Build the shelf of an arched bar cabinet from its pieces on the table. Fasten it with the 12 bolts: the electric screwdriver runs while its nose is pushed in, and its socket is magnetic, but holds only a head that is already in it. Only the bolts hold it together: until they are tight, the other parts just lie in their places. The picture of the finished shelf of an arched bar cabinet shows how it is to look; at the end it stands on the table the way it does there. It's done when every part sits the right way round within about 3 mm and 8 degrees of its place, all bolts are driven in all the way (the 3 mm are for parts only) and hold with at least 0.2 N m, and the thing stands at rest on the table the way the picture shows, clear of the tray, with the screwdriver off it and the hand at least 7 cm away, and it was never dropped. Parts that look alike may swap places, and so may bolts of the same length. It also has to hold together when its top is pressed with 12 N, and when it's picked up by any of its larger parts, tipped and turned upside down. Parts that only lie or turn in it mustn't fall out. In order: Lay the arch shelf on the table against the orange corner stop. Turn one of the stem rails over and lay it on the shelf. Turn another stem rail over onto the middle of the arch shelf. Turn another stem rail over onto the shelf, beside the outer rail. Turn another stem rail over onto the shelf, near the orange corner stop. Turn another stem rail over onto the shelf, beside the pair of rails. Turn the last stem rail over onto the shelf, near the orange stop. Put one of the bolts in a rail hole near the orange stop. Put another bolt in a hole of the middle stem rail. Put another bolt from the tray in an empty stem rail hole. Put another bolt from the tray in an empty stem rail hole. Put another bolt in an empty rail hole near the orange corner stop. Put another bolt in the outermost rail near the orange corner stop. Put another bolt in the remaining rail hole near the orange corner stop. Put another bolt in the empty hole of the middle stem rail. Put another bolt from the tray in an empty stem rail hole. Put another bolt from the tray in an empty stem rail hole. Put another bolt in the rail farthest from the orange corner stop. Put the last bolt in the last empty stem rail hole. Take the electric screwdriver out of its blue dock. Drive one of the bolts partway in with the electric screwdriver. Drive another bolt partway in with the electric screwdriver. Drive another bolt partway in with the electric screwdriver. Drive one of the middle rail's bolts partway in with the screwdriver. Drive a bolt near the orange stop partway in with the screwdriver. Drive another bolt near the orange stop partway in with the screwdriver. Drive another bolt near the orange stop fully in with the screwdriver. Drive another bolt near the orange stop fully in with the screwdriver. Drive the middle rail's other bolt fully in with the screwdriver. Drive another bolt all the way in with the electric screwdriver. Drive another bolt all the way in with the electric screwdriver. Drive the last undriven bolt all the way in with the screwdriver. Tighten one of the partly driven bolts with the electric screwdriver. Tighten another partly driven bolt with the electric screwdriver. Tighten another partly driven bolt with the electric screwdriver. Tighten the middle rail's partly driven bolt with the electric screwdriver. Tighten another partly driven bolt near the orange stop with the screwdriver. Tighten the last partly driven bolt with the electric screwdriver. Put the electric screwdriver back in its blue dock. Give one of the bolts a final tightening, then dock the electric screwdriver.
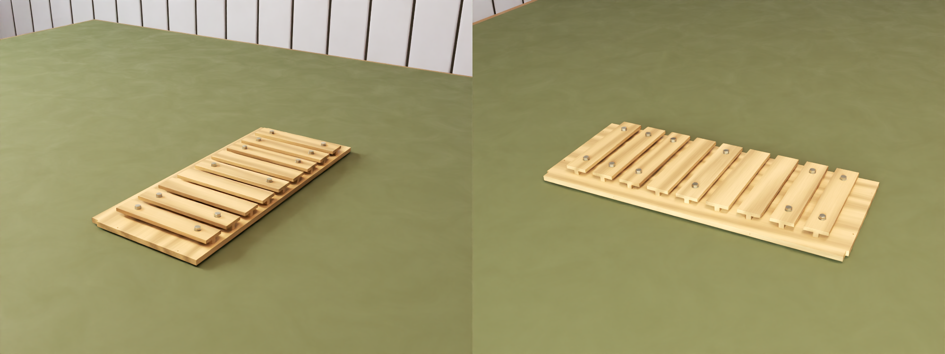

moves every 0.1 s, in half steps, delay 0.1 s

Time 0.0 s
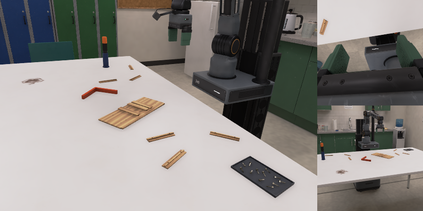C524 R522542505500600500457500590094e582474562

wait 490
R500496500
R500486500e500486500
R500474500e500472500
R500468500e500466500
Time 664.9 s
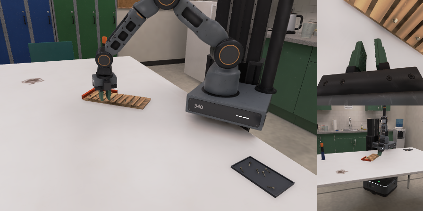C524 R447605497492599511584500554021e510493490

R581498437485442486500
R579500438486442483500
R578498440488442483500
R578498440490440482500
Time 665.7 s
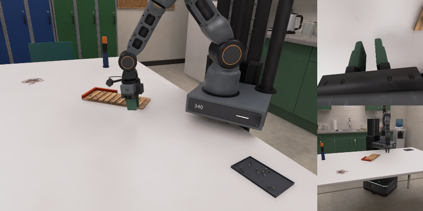C524 R482604471514599499512500599021e521483479

R572500442502442479500
R572500440504442480500
R570498441505442482500
R570496441507442481500
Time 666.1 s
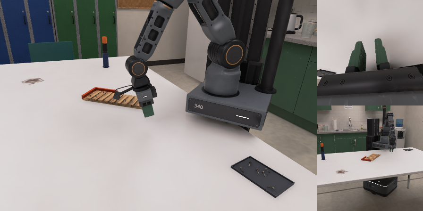C524 R498604458526596510468499595021e525483469

R569496439509440483500
R569498437510442484500
R566500436512442484500
R566500436514442485500
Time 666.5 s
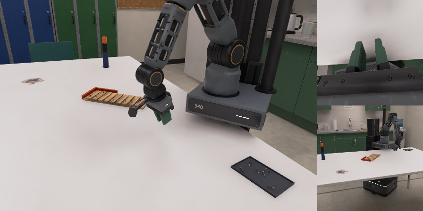C524 R513603445529591529430499572021e532484456

R568500435515442489500
R568498435516442491500
R567498433517442493500
R567498433517442495500
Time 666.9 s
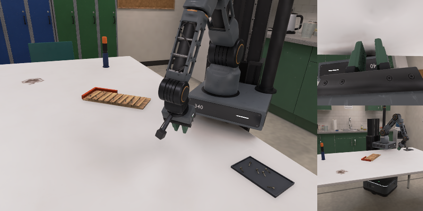C524 R528603432518584551406499534021e543488441

R567500433517444495500
R567500431518444497500
R567500431519442500500
R569500431518442503500
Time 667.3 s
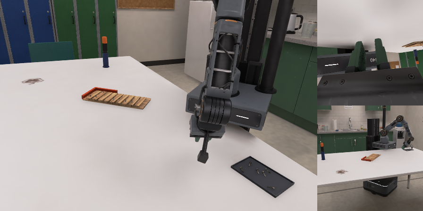C524 R543603417494576565400500491021e558496429

R568502429516442505500
R568504429516442505500
R568504429515444508500
R568504429514444510500
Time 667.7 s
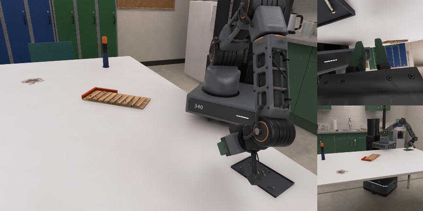C524 R558603401462566564414500449021e575506422

R568504429514442512500
R567506431512444513500
R566506436509448514500
R553508448505456511500
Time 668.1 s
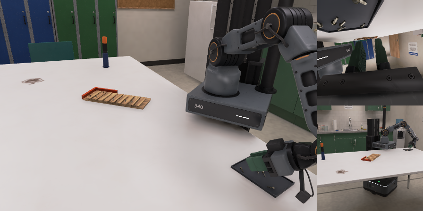C524 R573604386432555548443500418021e591518419

R538512461504468507500
R520516477504482505500
R505518490501492502500
R499514498
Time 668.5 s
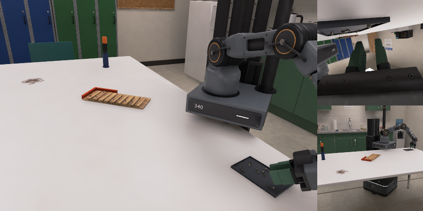C524 R580607379420550534461500408021e597524419

hold
hold
hold
hold
hold
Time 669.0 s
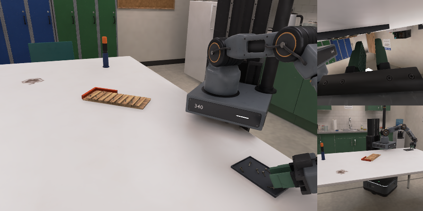C524 R580608379420550534461500408021e597525419

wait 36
R500500500500500500492
R499502498
R499506496
R497508497
R497508497500498500500
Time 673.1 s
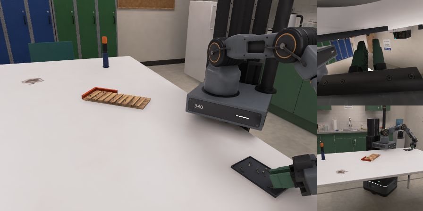C524 R580609378420550534461500408013e597526419

R498508499
R500508500
R500508500
R500508500
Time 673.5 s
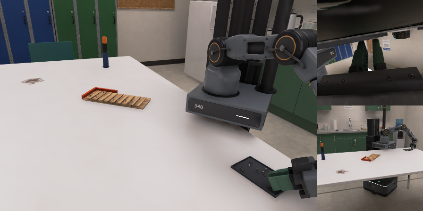C524 R580611378420550533462500408013e597527418

hold
R500502500
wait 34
R500500500500500500487
hold
hold
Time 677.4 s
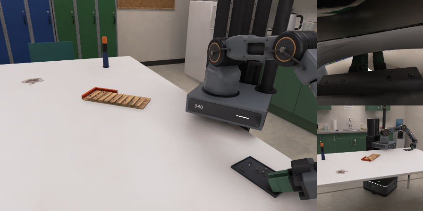C524 R580611378420550533462500408013e597528418

hold
hold
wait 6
R500492500
R500482500
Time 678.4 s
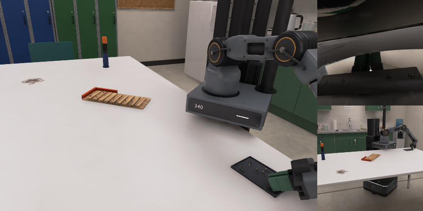C524 R580611378420550533462500408006e597527418

R500476500
R498478501
R492486507500502500500
R484492515499504498500
